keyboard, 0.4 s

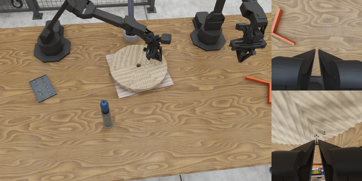R 154 911 796, 53 84 -13, 24 0 97, 6. L 504 789 691, 1 100 -9, -99 0 -10, 6. Camera 1744, 2 84 55, 100 -2 0

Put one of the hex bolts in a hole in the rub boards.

R> f9 x6
